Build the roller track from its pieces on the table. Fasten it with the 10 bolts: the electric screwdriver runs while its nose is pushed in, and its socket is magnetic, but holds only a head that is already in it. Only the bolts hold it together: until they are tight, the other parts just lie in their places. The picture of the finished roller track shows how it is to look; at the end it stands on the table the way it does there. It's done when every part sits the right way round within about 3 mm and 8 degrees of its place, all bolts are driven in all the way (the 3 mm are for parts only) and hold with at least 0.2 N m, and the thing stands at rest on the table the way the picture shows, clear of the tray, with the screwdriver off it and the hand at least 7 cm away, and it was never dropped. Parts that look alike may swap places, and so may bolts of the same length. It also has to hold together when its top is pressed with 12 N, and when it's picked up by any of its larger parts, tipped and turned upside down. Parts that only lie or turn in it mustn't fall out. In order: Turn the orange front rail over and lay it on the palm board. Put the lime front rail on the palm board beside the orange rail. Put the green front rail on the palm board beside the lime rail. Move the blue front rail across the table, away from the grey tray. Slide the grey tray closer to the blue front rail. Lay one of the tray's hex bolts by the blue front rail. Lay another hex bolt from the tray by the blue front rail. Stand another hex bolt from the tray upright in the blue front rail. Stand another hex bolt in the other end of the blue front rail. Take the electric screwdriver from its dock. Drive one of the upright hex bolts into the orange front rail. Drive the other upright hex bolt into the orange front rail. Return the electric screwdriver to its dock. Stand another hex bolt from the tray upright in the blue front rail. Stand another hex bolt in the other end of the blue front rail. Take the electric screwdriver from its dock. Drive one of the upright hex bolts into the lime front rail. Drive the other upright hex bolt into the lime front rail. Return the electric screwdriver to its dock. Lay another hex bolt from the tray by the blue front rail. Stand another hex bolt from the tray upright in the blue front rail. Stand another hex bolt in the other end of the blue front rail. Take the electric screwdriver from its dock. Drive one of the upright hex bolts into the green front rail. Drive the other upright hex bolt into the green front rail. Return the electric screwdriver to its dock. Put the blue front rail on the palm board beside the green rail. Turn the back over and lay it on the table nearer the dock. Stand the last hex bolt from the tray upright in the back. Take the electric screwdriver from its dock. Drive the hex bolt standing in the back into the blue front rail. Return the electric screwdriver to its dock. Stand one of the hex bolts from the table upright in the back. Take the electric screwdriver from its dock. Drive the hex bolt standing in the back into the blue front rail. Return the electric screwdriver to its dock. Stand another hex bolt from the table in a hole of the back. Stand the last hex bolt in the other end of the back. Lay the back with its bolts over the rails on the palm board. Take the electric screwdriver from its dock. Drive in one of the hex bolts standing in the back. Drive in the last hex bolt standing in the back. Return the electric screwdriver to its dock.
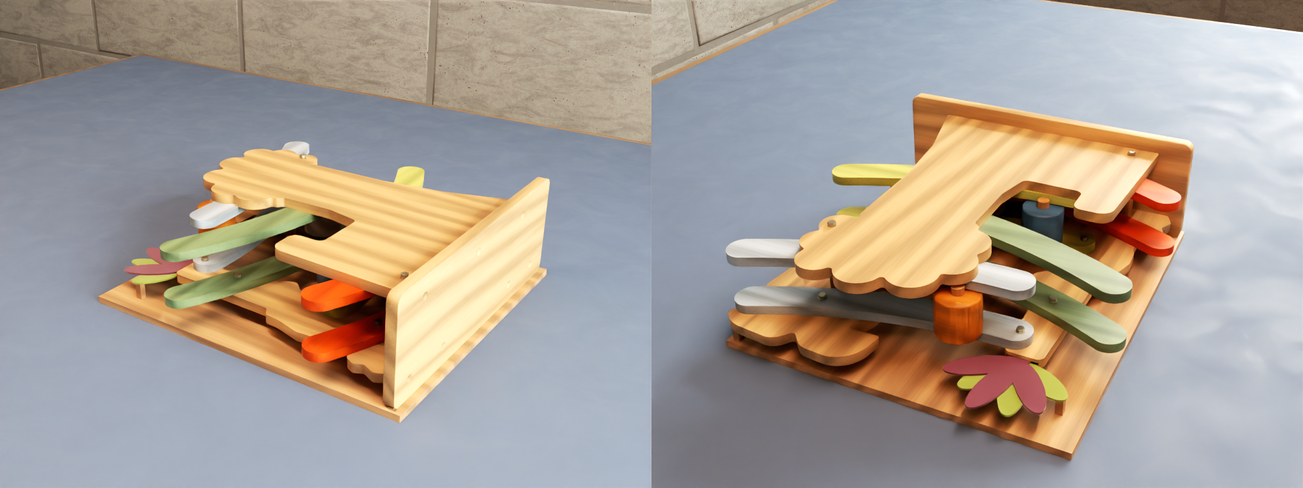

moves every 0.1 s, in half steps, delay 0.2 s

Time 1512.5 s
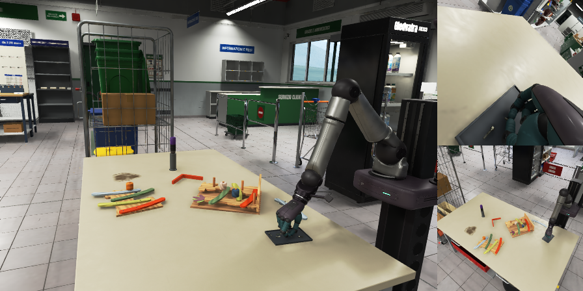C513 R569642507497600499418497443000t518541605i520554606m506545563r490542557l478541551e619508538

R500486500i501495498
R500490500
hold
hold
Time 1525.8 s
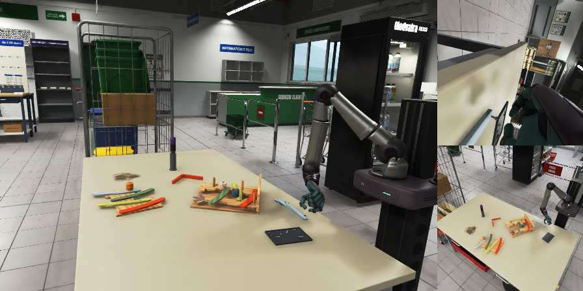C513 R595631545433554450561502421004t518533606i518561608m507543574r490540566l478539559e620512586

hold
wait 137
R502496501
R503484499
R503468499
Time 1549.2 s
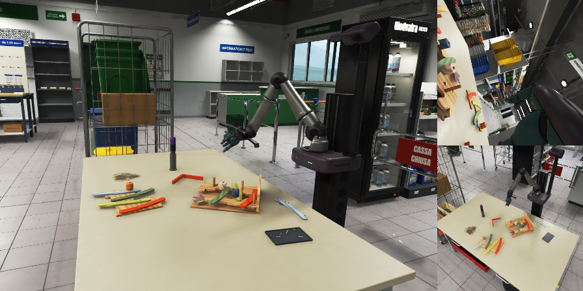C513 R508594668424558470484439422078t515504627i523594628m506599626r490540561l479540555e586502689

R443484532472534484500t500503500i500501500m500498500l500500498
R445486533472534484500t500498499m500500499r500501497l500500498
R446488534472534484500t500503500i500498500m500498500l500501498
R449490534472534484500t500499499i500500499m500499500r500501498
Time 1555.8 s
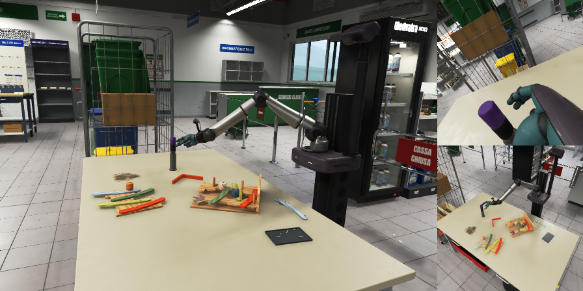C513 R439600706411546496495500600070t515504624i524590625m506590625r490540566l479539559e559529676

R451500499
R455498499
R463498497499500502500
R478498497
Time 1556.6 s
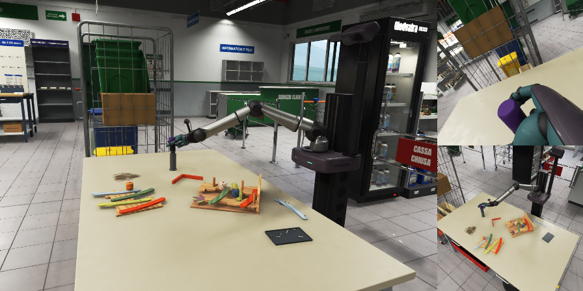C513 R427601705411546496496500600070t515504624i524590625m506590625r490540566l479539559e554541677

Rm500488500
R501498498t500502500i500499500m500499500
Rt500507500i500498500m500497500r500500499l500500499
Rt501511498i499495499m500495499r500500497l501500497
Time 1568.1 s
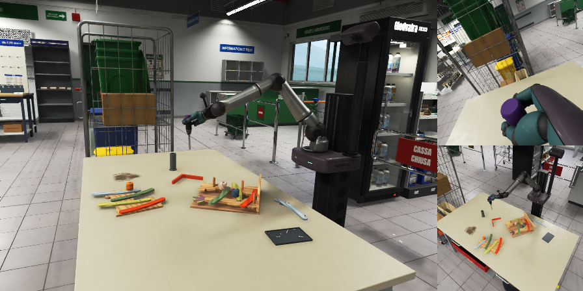C513 R457563678414551498498500600003t517541622i524559624m506559624r490543556l478542551e582499668

R597494415
R596496412499500497500
R596500412499500497500t502508497
R599502414
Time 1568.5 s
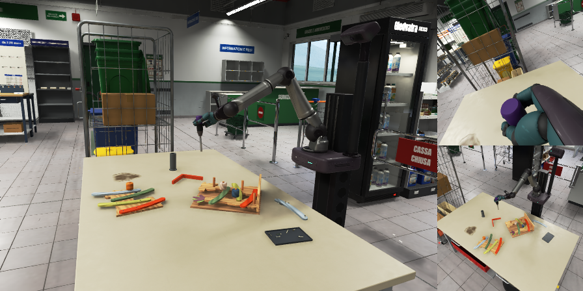C513 R474562663415552498498500600003t517541622i524559624m506559624r490543556l478542551e592493663

R602504414
R602506414
R602506414499498497500t501507498m499497499
R602506414
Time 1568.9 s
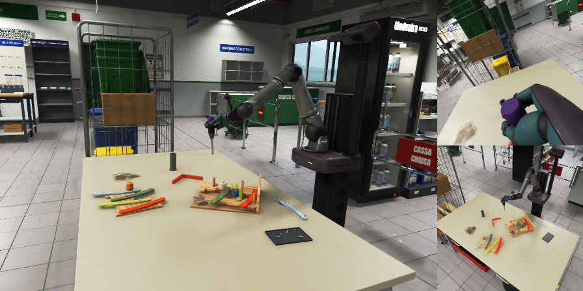C513 R491563648415553498498500600003t517541622i524559624m506559624r490543556l478542551e600489658

R604508415
R603510417500498500500m500497499
R600514420
R600516420
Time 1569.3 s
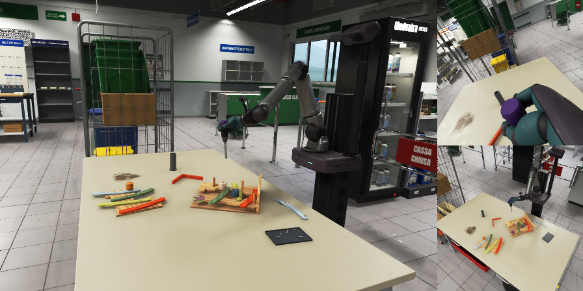C513 R508564633415553498497500600003t517541622i524559624m506559624r490543556l478542551e605487655

R602520418500498500500
R600522420
R601522423501496503500
R603524427
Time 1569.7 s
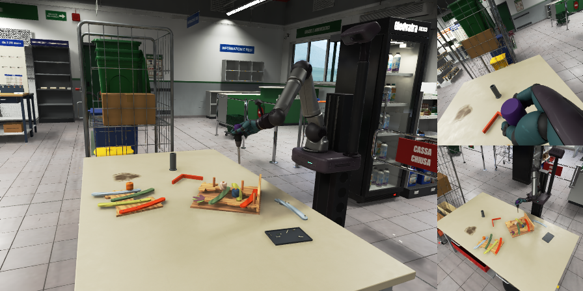C513 R525567619415552497496500600003t517541622i524559624m506559624r490543556l478542551e606487650

R604524429501496503500
R602526428499496502500
R599530429499496502500
R598534428499496504500
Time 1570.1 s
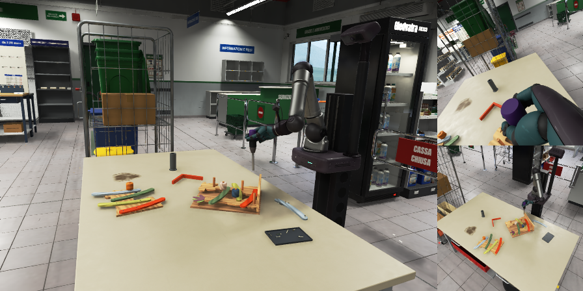C513 R542571606414551495494500600003t517541622i524559624m506559624r490543556l478542551e605489642

R596540431499496504500
R596544434499494504500
R591546442499494504500
R580546447501494506500e517538416
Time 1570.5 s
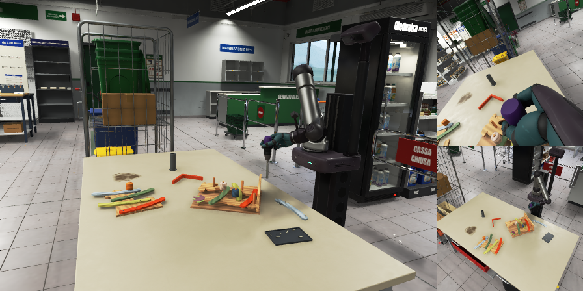C513 R558577593413548493492500600003t517541622i524559624m506559624r490543556l478542551e602495629

R563546455499496504500e533532421
R546546466499496504500
R530540479e521526449
R515534491499498502500
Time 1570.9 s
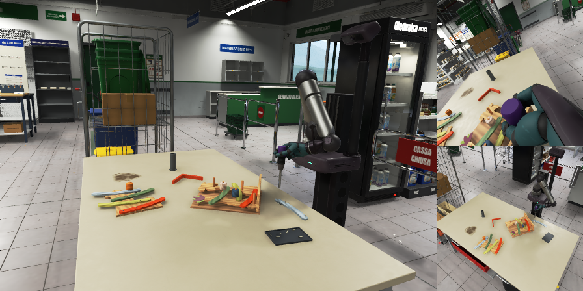C513 R571585583411545490489499599003t517541622i524559624m506559624r490543556l478542551e606501615

R507522497
R503514499500498500500
R502508501
hold
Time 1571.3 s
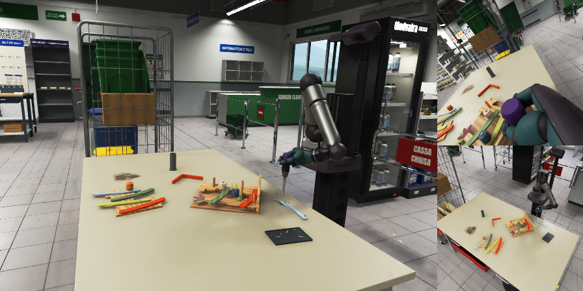C513 R574591581411544489488500599003t517541622i524559624m506559624r490543556l478542551e607504611

Ri499497500
hold
Ri499496499
hold
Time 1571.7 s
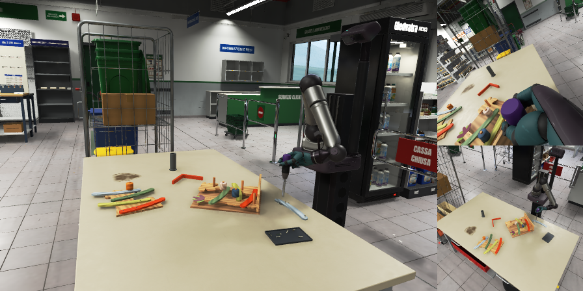C513 R574592581411544489487499599003t517541622i524560625m506559624r490543556l478542551e607504610

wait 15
R502500501
R508506498
R516514494499502497500
R516516494
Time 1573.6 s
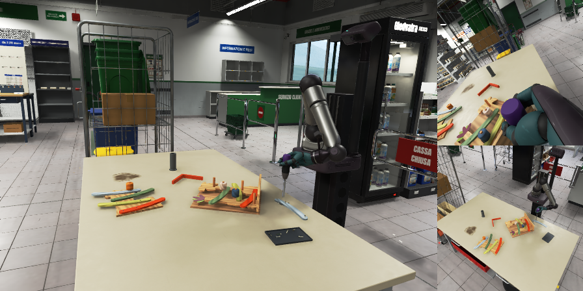C513 R574593580411544489487499599003t517541622i523559625m506559624r490543556l478542551e607505610

R512514496
R504510501
R501506503
R501504503
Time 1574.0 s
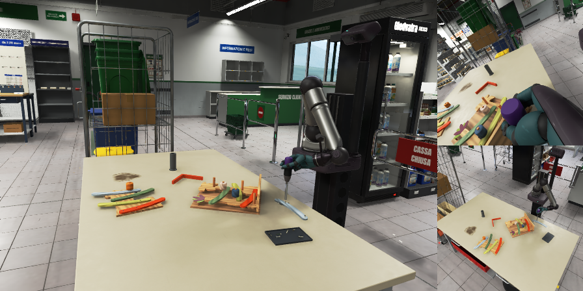C513 R576596579411545490488499599003t517541622i523559624m506559624r490543555l478542551e607507607

hold
hold
hold
hold
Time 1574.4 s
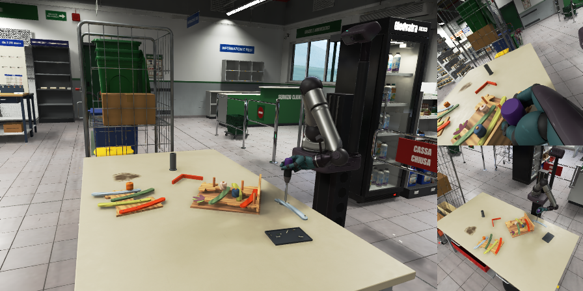C513 R576596579411545490488499599003t517541622i523559624m506559624r490543555l478542551e606507607

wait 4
R501498503499498497500
R501500503
R501502503m500497498
R501504503
R501504503
R502504497504500501500m500497499
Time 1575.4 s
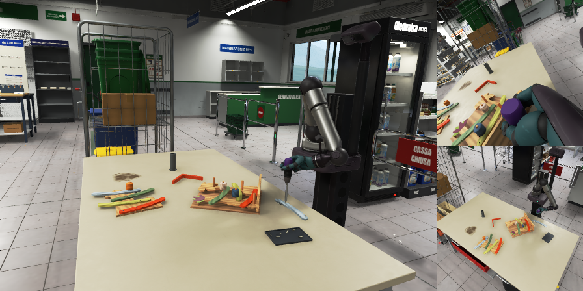C513 R576597579412546489487500599003t517541622i523559624m506559624r490543555l478542551e606507607

R505506489511500502500e513518477
R506510480515500503500
R505512477515500503500t500507498e524526463
R504512483512500503500
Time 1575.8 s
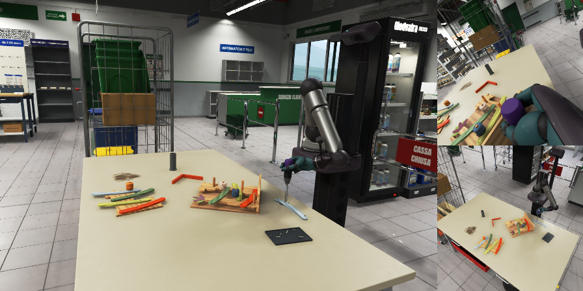C513 R577598577412546491487495599003t517541622i523559624m506559624r490543555l478542551e607510604

R502510489e526512479
hold
hold
hold
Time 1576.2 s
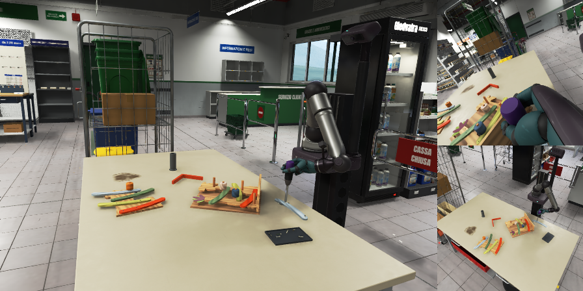C513 R577599575411545493487489599003t518541622i523559624m507559624r490543555l478542551e611512601

hold
R501500503e509498497
R503494502t499507497
R503486502e518488502
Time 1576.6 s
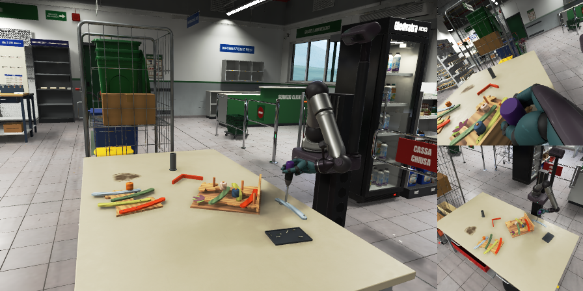C513 R577599575411545494487489599003t518541623i523559624m507559624r490543555l478542551e612512601

R503480502
R501474503
R502470501
R499468502
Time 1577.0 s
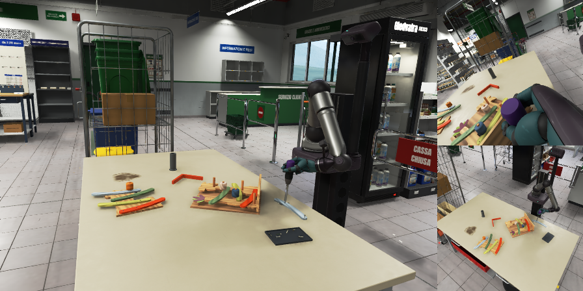C513 R577597574411545493487489599002t517541622i523559624m507559624r490543556l478542551e614509602

R499468502
R497468505
R497470505t500506498
R497478505
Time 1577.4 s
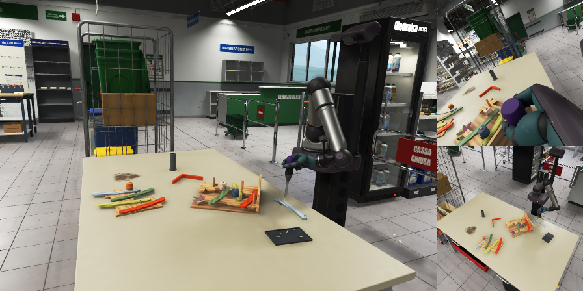C513 R577592574411545493487489599002t517542622i523559624m507559624r490543556l478542551e614506604

hold
hold
R501496503
hold
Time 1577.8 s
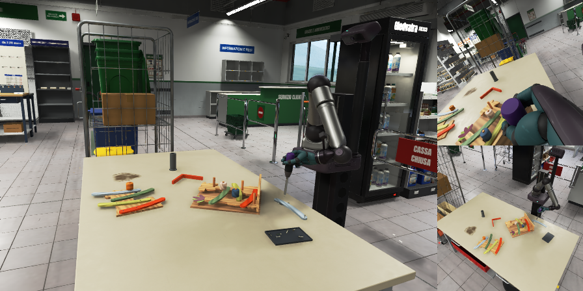C513 R576589575411545493487489599002t517541622i523559624m507559624r490543556l478542551e615505606

hold
hold
hold
hold
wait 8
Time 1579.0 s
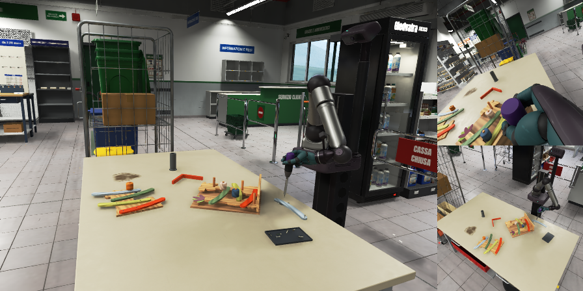C513 R576589575411545493487489599002t517541622i523559624m507559624r490543556l478542551e615505606

hold
hold
hold
hold
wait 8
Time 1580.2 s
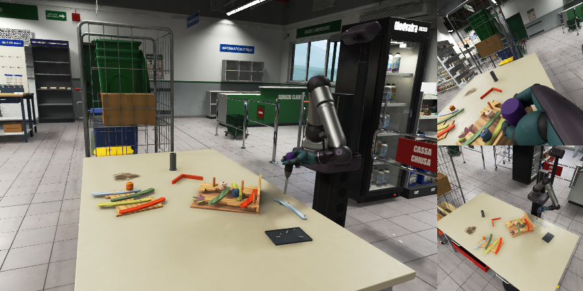C513 R576589575411545493487489599002t517541622i523559624m507559624r490543556l478542551e615505606

hold
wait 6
Rm499497498
hold
hold
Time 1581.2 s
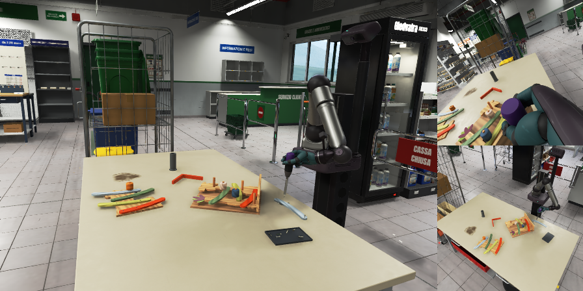C513 R576589575411545493487489599002t517541622i523559624m506559624r490543556l478542551e615505606

hold
hold
hold
hold
hold
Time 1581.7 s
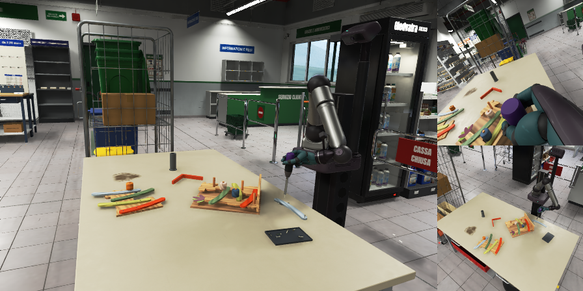C513 R576589575411545493487489599002t517541622i523559624m506559624r490543555l478542551e615505606

Rt499505499
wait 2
Rt500507498
hold
Rt500508497
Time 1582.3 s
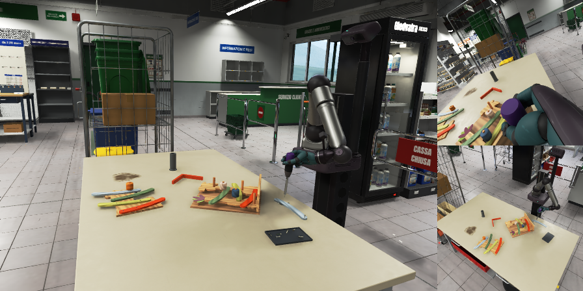C513 R576589575411545493487489599003t516540623i523559624m506559624r490543555l478542551e615505606

hold
hold
Rt500507498
hold
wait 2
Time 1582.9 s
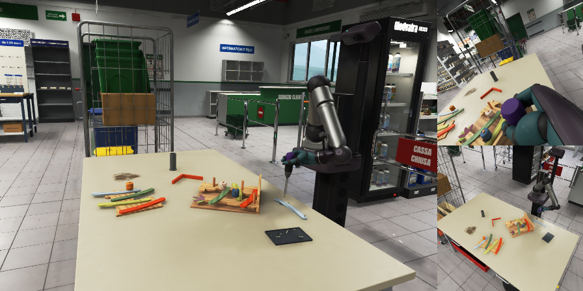C513 R576589575411545493487489599003t516541622i523559624m506559624r490543555l478542551e615505606

hold
hold
hold
hold
hold
Rm500497499
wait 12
Rt500508497
hold
hold
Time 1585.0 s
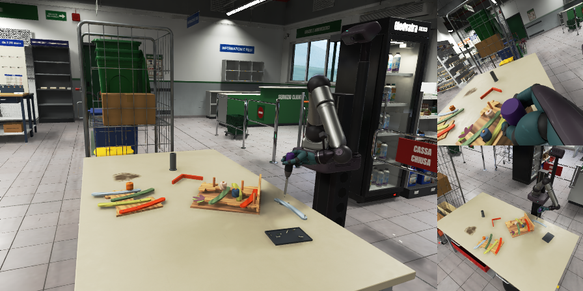C513 R576589575411545493487489599003t516541623i523559624m506559624r490543556l478542551e615505606

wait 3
R499492504
R497484505
R486468507498500503500
R473452511495500508500
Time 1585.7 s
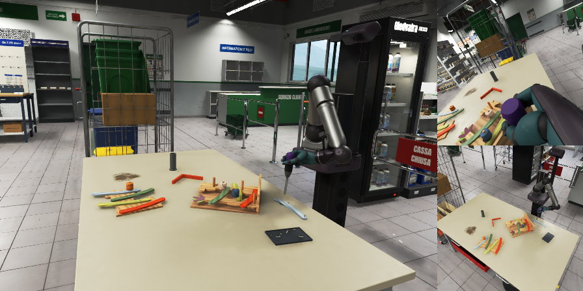C513 R576588575411545493487489599003t516541622i523559624m506559624r490543556l478542551e615504607

R458434520491500513500
R444420528488500518500
R431414536485504519500
R424416543484506521500
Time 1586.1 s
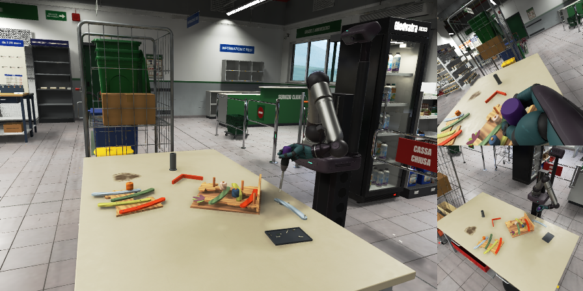C513 R569579577408538491488493599003t516541622i523559624m506559624r490543556l478542551e615499613

R423426552485512516500
R423442562483518511500
R428466570486526503500
R434496579489532495500
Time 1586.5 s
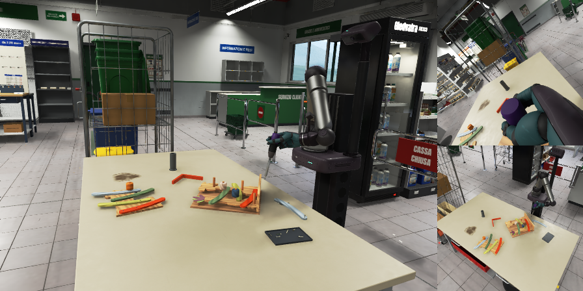C513 R556565585404528494494501600003t516541622i523559624m506559624r490543556l478542551e615493623

R447524577492536487500
R463546571495538482500
R475558560497538479500
R483562548501536477500
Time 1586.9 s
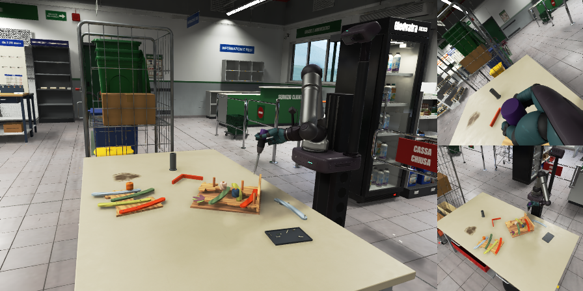C513 R546568599406533512515507599003t516541622i523559624m506559624r490543556l478542551e610493626

R487560537503530478500
R491556528503524481500
R495548518502518487500
R498540513501512491500
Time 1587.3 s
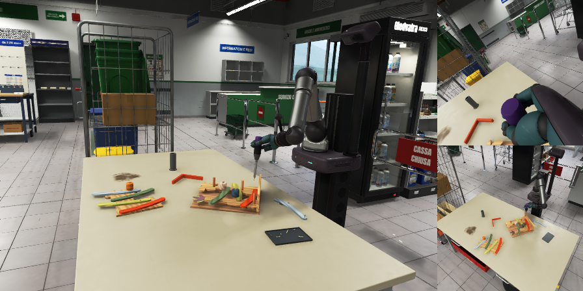C513 R543579606415544529534503594003t516541622i523559624m506559624r490543556l478542551e603498623

R500528507
R499518504499502497500
R501508503m500496498
R501502503
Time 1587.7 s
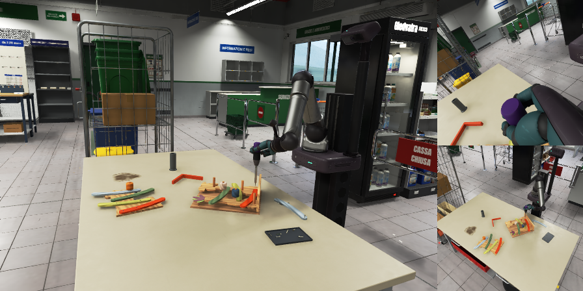C513 R543585608419547534539501592003t516541622i523559624m506559624r490543556l478542551e600500620

hold
Rt500507498
Rm500497499
hold
hold
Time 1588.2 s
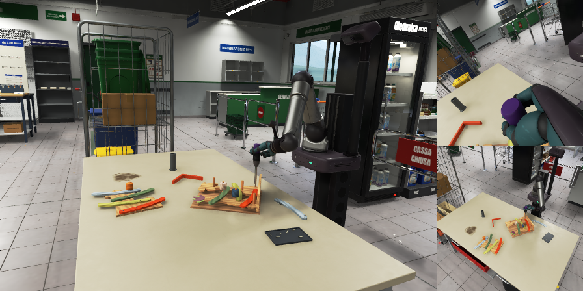C513 R543586608419547534539501592003t516541622i523559624m506559624r490543556l478542551e599501620

hold
hold
hold
hold
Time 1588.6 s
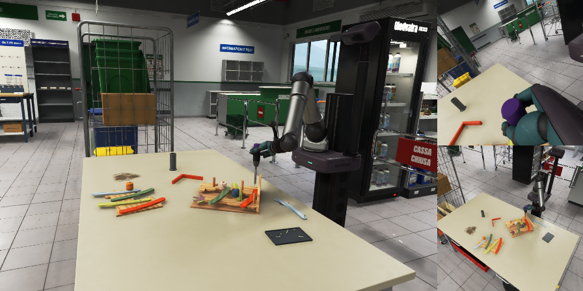C513 R543586608419547534539501592003t516541623i523559624m507559624r490543556l478542551e599501620

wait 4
R503502502
R506508499498500499500t501508497
R508512498
R507510500
R504506501
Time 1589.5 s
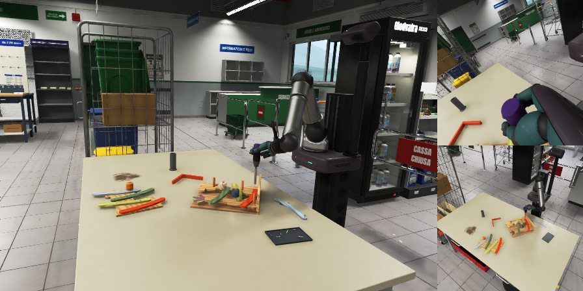C513 R543587608419548533539501592002t516541622i523559624m507559624r490543556l478542551e599502619

Rt501507498
hold
hold
hold
